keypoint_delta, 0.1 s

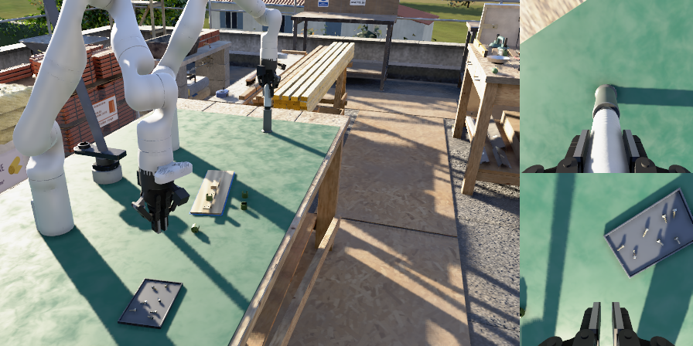R -226 550 914, -3 100 3, -66 0 -75, 11. L 42 517 1968, 0 100 0, 66 0 -75, 32. Camera 702, 0 42 91, 100 -1 0

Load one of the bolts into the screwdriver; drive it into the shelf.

R495510470484499503500500502 L500500500479500524521500476
